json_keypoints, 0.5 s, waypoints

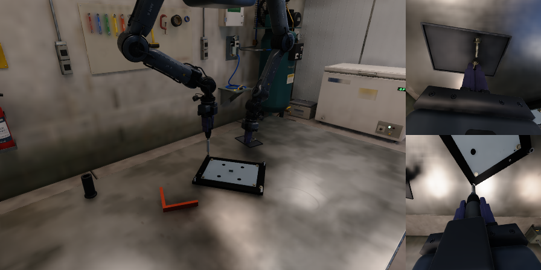R 10 -82 177, 0 0 -100, 22 -98 0, 32. L 17 213 18, -4 -11 -99, 97 -26 -1, 5. Base. Camera 814 -782 608, -70 58 -40, 64 77 -1
{"right": {"points": [10.5, -82.9, 296.8, 4.8, -57.3, 176.9, 16.1, -107.6, 176.7]}, "left": {"points": [21.7, 227.0, 137.5, 28.8, 210.3, 18.3, 5.0, 216.6, 18.5]}, "base": [0.0, 0.0, 0.000]}

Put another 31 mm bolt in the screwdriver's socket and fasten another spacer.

{"right": {"points": [11.4, -86.9, 293.0, 7.0, -66.2, 173.1, 16.2, -107.0, 172.9]}, "left": {"points": [21.8, 226.8, 137.6, 26.8, 210.9, 18.4, 7.5, 216.0, 18.6]}}
